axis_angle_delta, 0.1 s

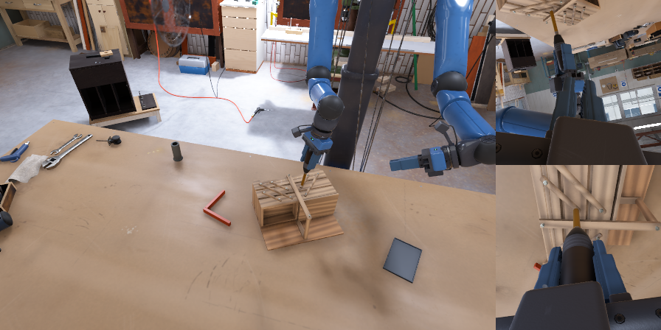R 563 -160 256, 5 -18 -98, 76 64 -8, 33. L 632 91 359, -4 -88 -47, 88 -25 40, 10. Base. Camera 1379 -142 948, -72 -21 -67, -27 96 -1

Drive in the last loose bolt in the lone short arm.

right position: -0.1 -0.1 -0.3; rotation: 0.58 0.74 -0.34 0.5; gripper: 0.0
left position: 0.0 0.0 0.0; gripper: 1.0
base: 0.0 0.0 0.0
